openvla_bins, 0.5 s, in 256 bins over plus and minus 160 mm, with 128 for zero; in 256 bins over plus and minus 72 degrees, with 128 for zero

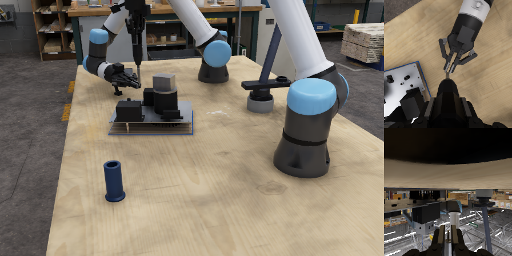R -229 -176 1454, 77 38 -50, 62 -33 71, 8. L -208 -342 1360, -1 90 43, 28 -41 87, 34. Camera 510, 0 -91 -41

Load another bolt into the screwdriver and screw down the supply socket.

106 108 167 151 132 126 27 131 92 99 128 128 128 72
